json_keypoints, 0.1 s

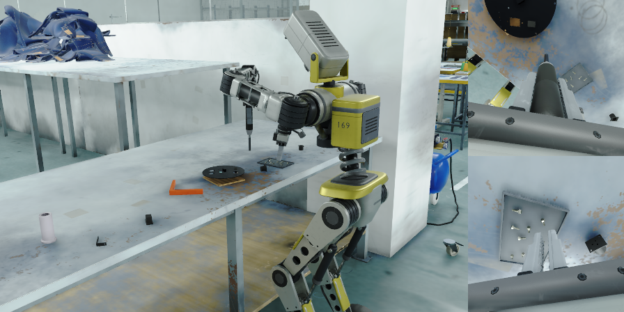R 408 -213 41, 17 9 -98, -48 88 0, 9. L 465 -73 233, 0 0 -100, 55 -83 0, 31. Base. Camera -802 1516 649, 63 -73 -27, -76 -64 -3
{"right": {"points": [387.7, -223.9, 159.1, 414.8, -225.9, 41.4, 401.0, -200.6, 41.3]}, "left": {"points": [465.6, -73.0, 353.5, 479.2, -94.3, 233.5, 451.2, -52.0, 233.5]}, "base": [0.0, 0.0, 0.000]}

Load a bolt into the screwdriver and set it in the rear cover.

{"right": {"points": [387.6, -223.9, 159.4, 414.8, -226.1, 41.6, 400.8, -200.2, 41.6]}, "left": {"points": [466.1, -80.4, 353.6, 471.8, -89.6, 233.7, 461.1, -72.7, 233.5]}}
